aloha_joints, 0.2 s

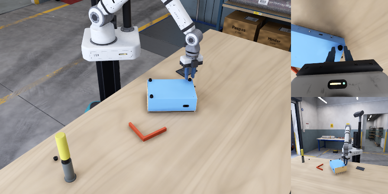R joints -53 45 94 -2 41 38, 414 463 120, 2 -2 -100, -28 96 -2, 27. Torso joints 532. Base. Camera 1716 123 978, -80 6 -60, 8 100 0
[-0.926, 0.789, 1.635, -0.030, 0.718, 0.664, 0.25, 0.532, 0.000, 0.000, 0.000]

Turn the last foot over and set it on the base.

[-0.901, 0.715, 1.696, -0.029, 0.731, 0.682, 0.25, 0.532, 0.000, 0.000, 0.000]
